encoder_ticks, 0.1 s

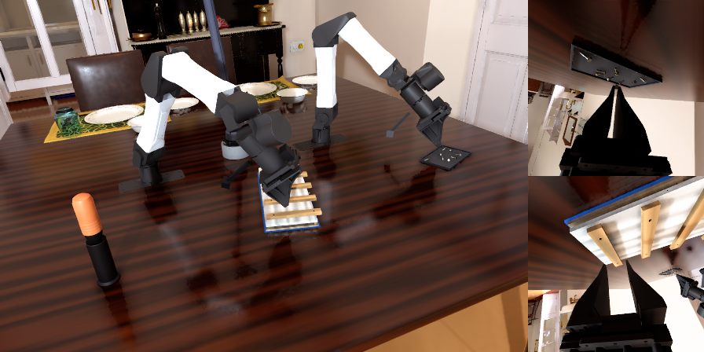R joints 29 32 79 42 65 -30, 454 -20 64, 14 56 -82, -92 38 10, 32. L joints -43 -1 134 2 87 -1, 341 553 43, 55 45 -71, -65 76 -3, 6. Camera 1188 -324 542, -84 29 -46, 36 93 -7
2381,2414,2951,2531,2790,1702,32,1556,2038,3569,2072,3040,2041,6

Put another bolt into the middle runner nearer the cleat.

2350,2398,2969,2550,2765,1791,34,1600,2004,3569,2157,3035,2107,0
